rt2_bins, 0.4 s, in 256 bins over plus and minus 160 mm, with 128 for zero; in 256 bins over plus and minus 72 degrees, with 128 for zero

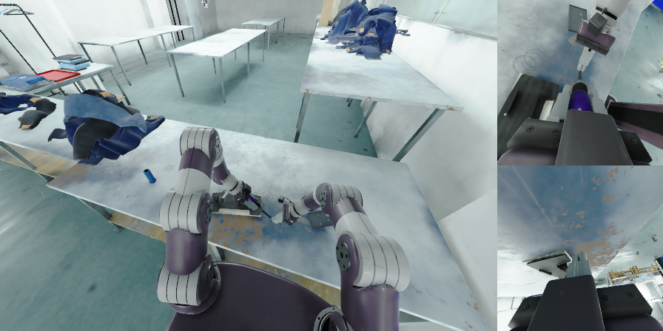R 446 14 78, -14 56 -82, -98 -16 6, 2. L 432 130 200, 7 -64 -77, -93 -33 18, 37. Base. Camera 21 26 889, 67 22 -71, 31 -95 0

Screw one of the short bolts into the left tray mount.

0 127 134 136 128 128 128 255 128 128 128 128 128 128 255 128 128 128
